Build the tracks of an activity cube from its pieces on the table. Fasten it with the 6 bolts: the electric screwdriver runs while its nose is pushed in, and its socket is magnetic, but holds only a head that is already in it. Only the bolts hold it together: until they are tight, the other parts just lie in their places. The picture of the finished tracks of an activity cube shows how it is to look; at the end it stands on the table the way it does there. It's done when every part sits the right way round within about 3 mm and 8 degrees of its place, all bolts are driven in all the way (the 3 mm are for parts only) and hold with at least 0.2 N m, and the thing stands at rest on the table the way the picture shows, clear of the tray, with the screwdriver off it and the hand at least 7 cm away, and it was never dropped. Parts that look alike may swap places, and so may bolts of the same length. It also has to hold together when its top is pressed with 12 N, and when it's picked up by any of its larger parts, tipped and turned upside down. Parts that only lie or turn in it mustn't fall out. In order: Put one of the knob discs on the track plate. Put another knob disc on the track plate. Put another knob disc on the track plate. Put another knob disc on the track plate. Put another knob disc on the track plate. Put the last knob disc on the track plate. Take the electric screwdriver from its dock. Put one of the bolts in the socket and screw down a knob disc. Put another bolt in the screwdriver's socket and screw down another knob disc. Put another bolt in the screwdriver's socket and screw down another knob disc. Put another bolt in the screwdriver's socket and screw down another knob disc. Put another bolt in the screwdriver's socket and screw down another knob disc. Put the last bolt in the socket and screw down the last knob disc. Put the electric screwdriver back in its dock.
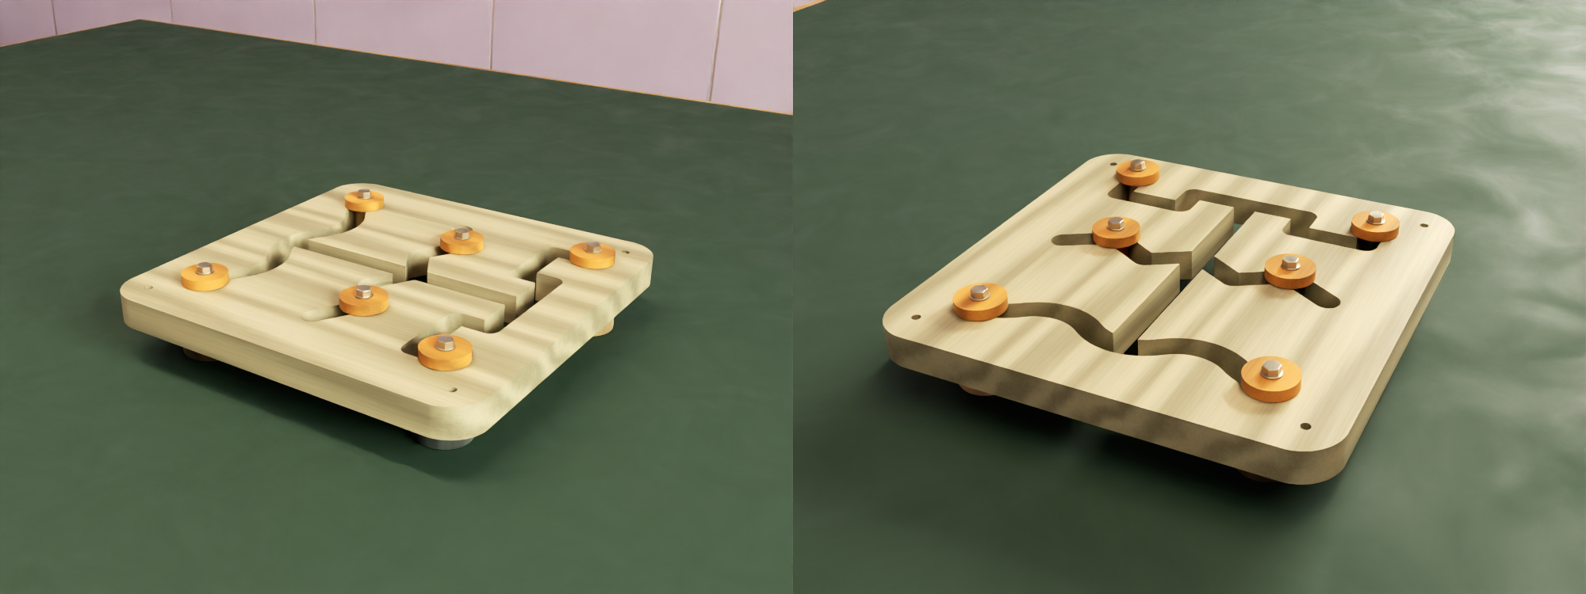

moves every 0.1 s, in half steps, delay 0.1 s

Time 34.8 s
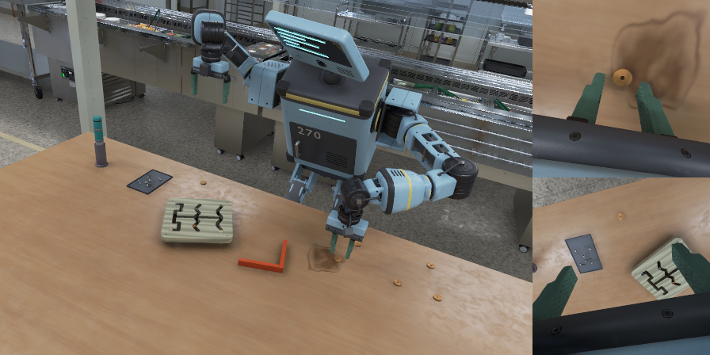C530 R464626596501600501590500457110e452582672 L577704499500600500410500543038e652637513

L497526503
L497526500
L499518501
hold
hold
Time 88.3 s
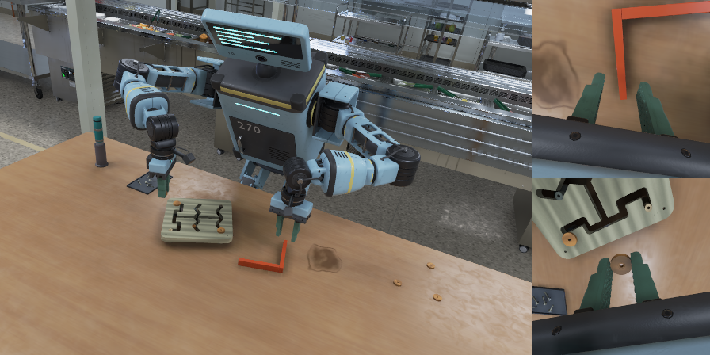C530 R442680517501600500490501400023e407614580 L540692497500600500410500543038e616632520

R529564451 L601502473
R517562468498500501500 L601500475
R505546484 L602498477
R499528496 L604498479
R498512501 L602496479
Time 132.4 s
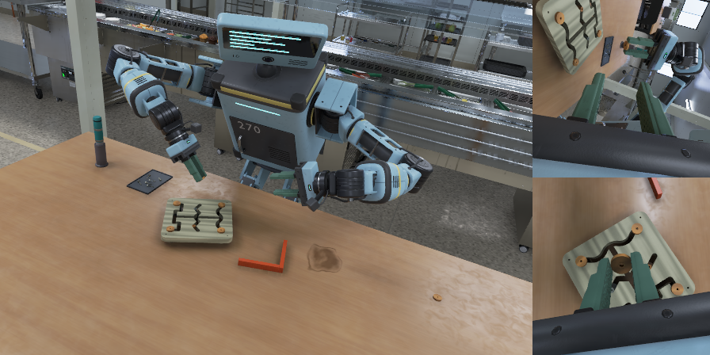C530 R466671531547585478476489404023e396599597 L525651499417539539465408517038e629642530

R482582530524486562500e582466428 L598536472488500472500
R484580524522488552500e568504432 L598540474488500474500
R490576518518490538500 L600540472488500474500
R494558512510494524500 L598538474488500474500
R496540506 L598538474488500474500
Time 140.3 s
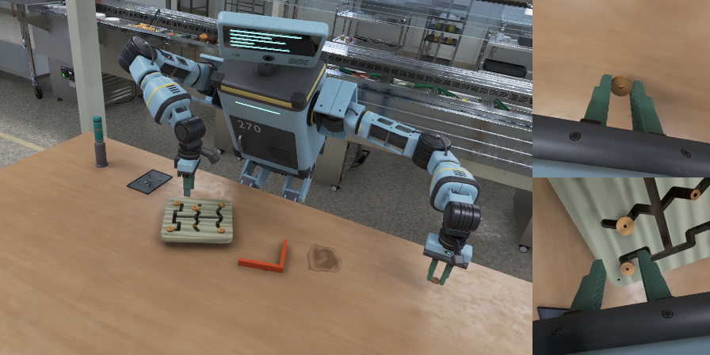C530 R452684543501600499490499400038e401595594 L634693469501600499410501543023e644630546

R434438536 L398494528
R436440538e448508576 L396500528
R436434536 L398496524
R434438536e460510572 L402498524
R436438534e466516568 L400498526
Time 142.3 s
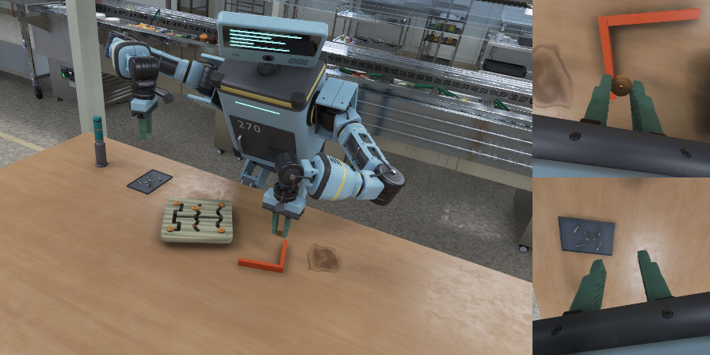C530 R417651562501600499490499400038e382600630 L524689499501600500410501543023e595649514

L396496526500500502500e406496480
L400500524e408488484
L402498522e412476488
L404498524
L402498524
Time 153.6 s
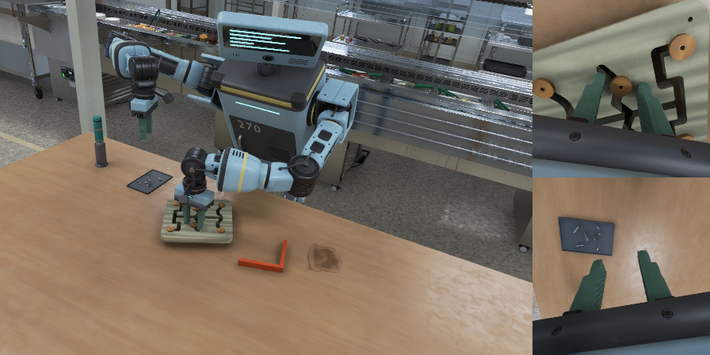C530 R417650562501600499490499400038e382600630 L464700514500600500410500543038e541649518

E404500
E395500
E406500
E436500
hold
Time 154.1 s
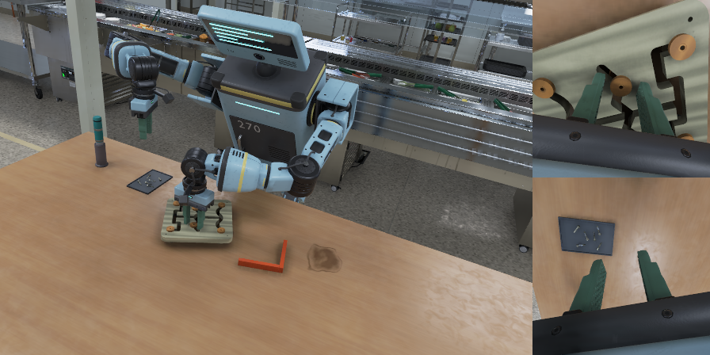C530 R417650562501600499490499400038e382600630 L464700514500600500410500543038e541649518

hold
hold
hold
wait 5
R498500501 L500496500500500500522
R492498505 L502488499
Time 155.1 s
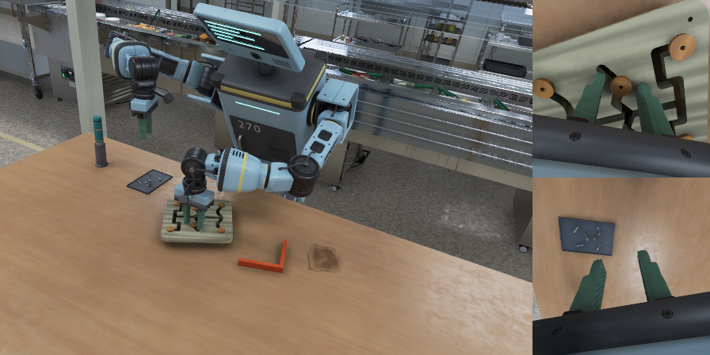C530 R417650562501600499490499400038e381600630 L464700514500600500410500543038e541649518

R480498510 L502474503
R463496517 L503456515
R449496524 L504442528
R446494530 L508436545e500470493
R454492528 L511436557e502454489
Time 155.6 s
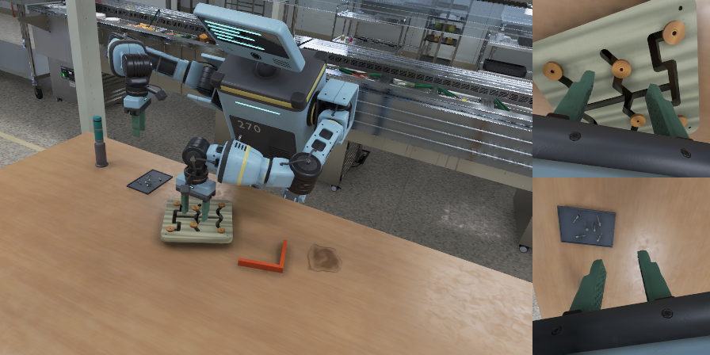C530 R408650566501600499490499400038e379604638 L465689518500600500410500543060e542644516

R467494519501500502500 L514438565e502444489
R479498509 L514438569e499438491
R489500502 L517438570e497440495
L519434569e496434498
L519432569e494432502
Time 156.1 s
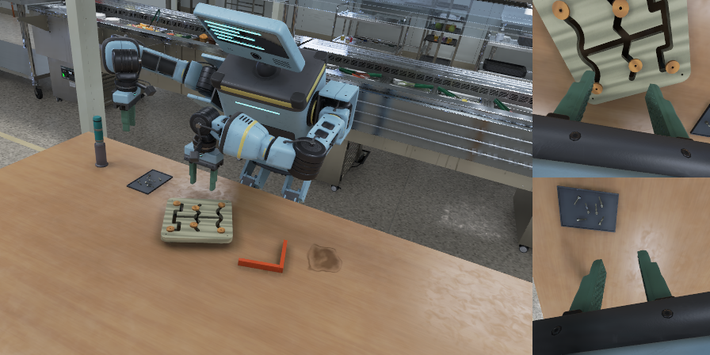C530 R402649570501600499490499400038e379605642 L469672536500600499410500543060e542628514

L516436566e493430507
L511444557
L506454546
L505472533
L504480521
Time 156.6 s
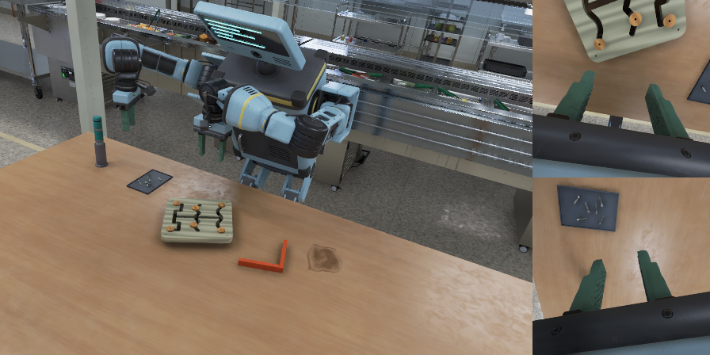C530 R402649570501600500490500400038e379605642 L472657551500600499410500543060e539616516

L502492511
L499498503
hold
hold
hold
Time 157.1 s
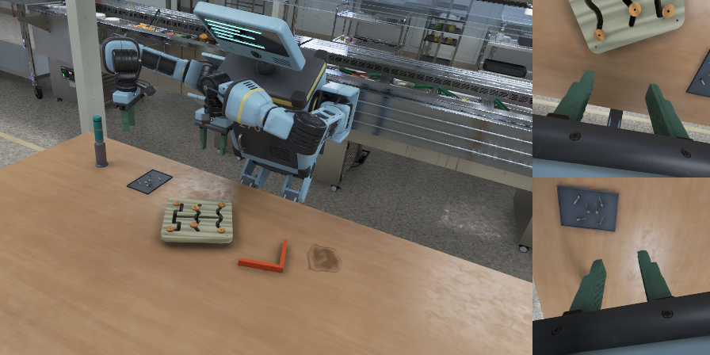C530 R402649570501600499490499400038e379605642 L473655553500600500410500543060e539615516

hold
B500498500
B500495500
B500492500
B499489500
B499487500
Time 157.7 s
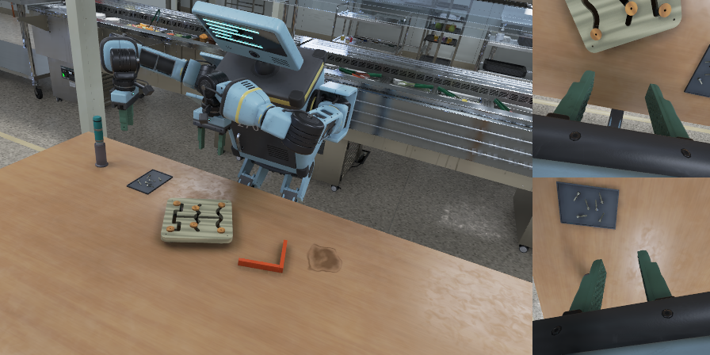C530 R399649571501600499490500400038e376605644 L470655555500600500410500543060e536615518

B499484500
B499482500
B499479500
B499477500
B499475500
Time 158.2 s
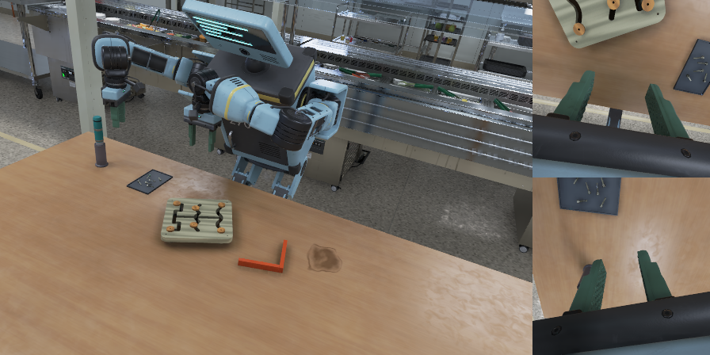C530 R390649576501600499490499400038e367605648 L461655559500600500410500543060e527615523

B499473500
B499470500
B499469500
B498467500
B498466500
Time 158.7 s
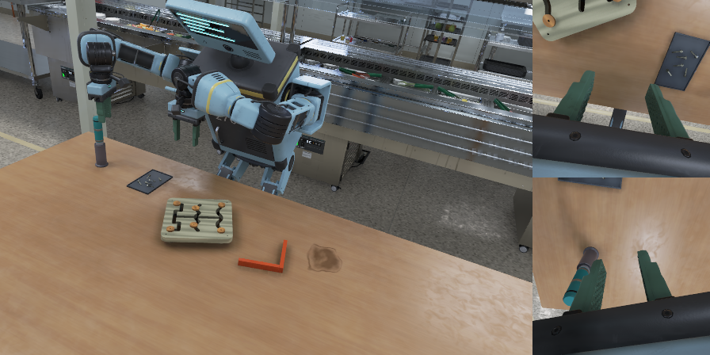C530 R375649584501600499490500400038e352605656 L446655567500600500410500543060e512615530

B498465500
B499463500
B499462500
B498462500
B498461499
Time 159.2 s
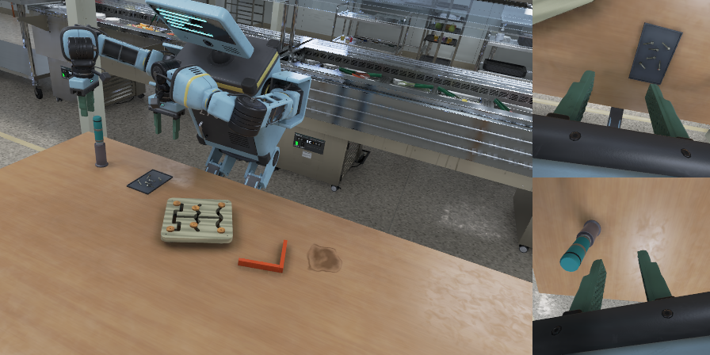C530 R357649593501600499490500400038e334605665 L428655576500600500410500543060e494615539

B498461499
B498460500
B498460500
B498461500
B498461500
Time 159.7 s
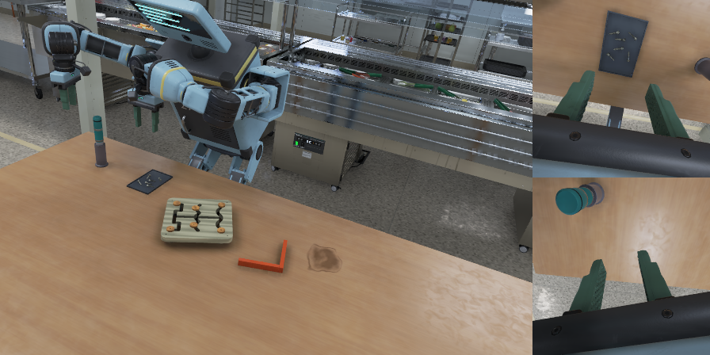C530 R338649604501600499490499401038e315605676 L409655587500600500410500543060e475615550

B499461500
B499462500
B498463500
B498464500
B498465500
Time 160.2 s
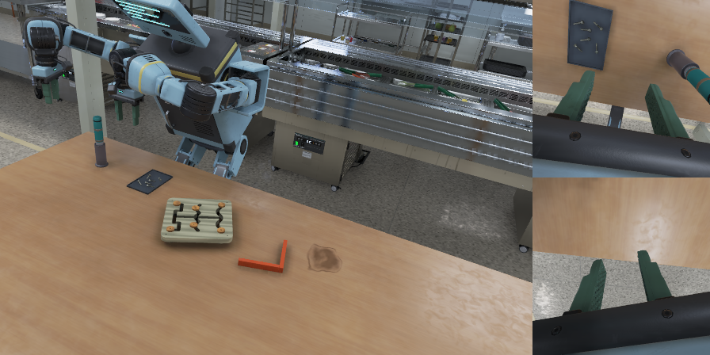C530 R320649613501600499490499401038e297605685 L391655596500600500410500543060e457615559

B499467500
B499469500
B499470500
B498472500
B499474500
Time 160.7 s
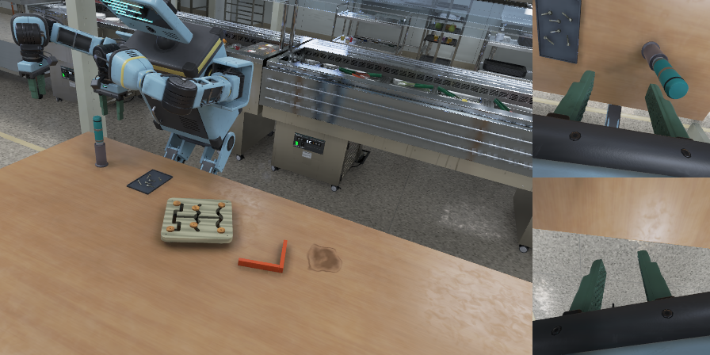C530 R304649621501600499490499401038e281605693 L375655604500600500410500543060e441615567

B499476500
B499479500
B499481500
B499483500
B499486500
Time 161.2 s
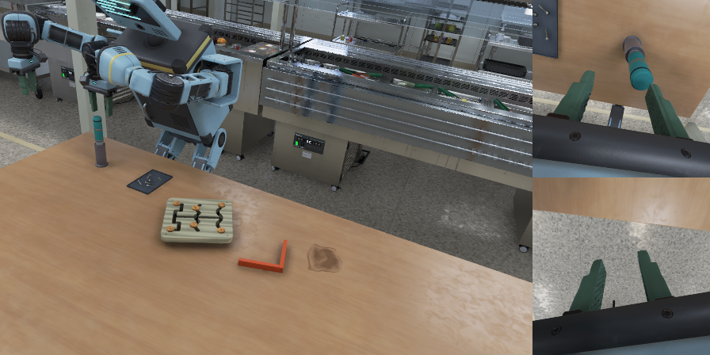C530 R294649626501600499490499401038e271605698 L365655609500600500410500543060e431615572

B500489500
B500491500
B500494500
B500497500
hold
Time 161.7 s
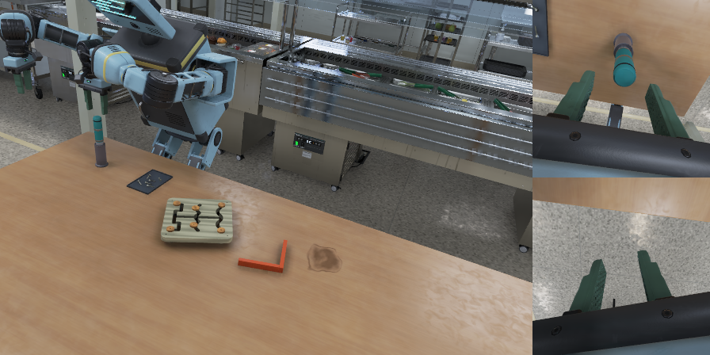C530 R290649628501600499490499401038e268605700 L361655611500600500410500543060e428615574

hold
hold
hold
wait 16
L500506500
L498516501
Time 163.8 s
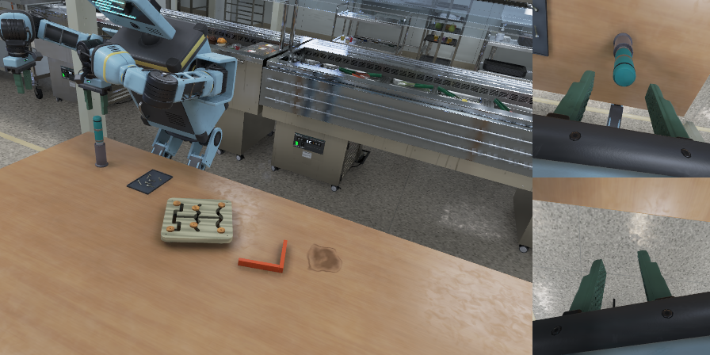C530 R291649628501600499490499401038e268605700 L362655611500600500410500543060e428615574

L497532502
L494550502
L496560501
L498564501
L500562500
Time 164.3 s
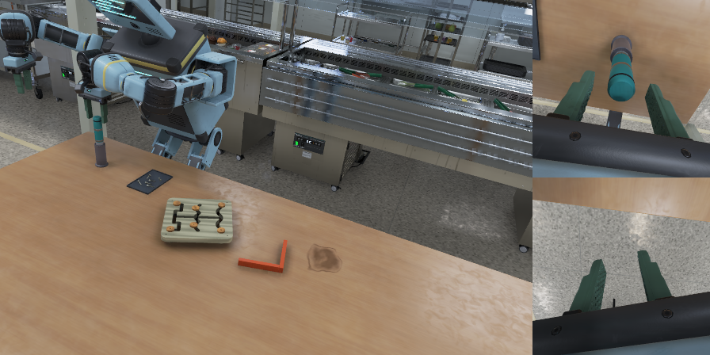C530 R291649628501600499490499401038e268605700 L361667612500600500410500543060e427623574

L499558498
L499546498
L500534500
L500518500
hold
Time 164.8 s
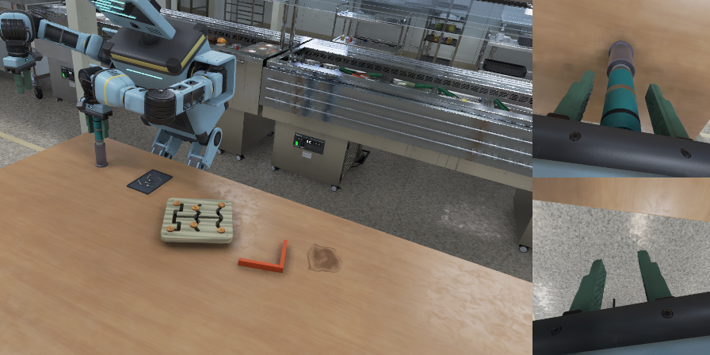C530 R291649628501600499490499401038e268605700 L360680611500600500410500543060e428630574

L500502500
L500500500500500500460
L500500500500500500460
L500500500500500500460
L500500500500500500460
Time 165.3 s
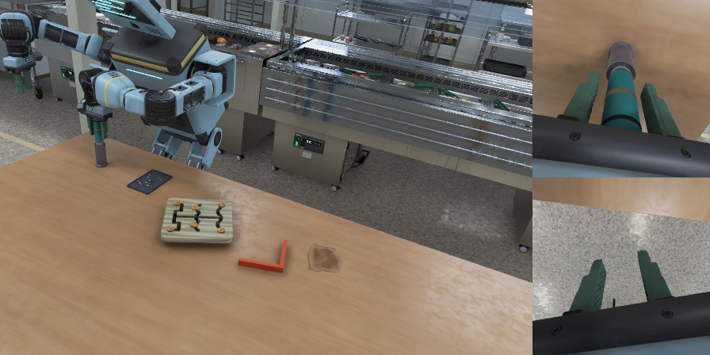C530 R291649628501600499490499401038e268605700 L360680611500600500410500543034e428630574

hold
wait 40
L500498500
L500488500
L502474499e500480500
L501458497
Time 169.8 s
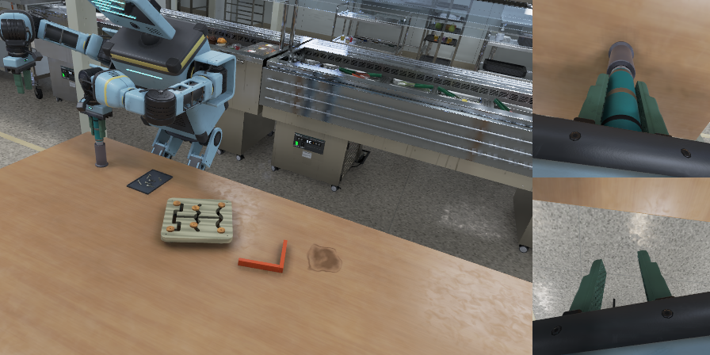C530 R291649628501600499490499401038e268604700 L361678611500600500410500543030e428628573

L499446498
L499434498
R502500499500500500540 L499426498
R511504498500500500540 L499422498
R521510496500500500540 L502418496e502436506
